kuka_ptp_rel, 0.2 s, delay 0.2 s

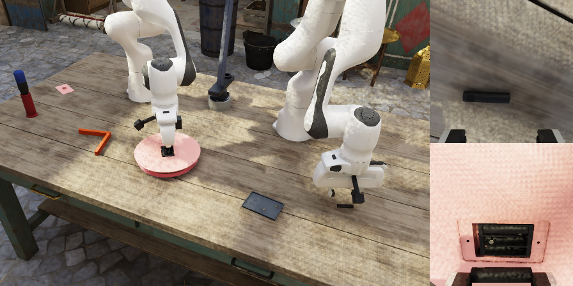R joints 46 18 -3 138 2 23 98, 430 -20 850, 3 2 -100, -83 -55 -3, 48. L joints -41 15 6 151 -7 14 -184, 414 589 817, 0 0 -100, 40 -92 0, 57. Camera 1332 540 1603, -74 -31 -59, -40 92 2

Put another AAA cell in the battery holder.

R: PTP_REL {A1 1.17, A2 2.39, A3 -0.30, A4 0.01, A5 -0.56, A6 -3.56, A7 1.40}
R: GRIP(44.1)
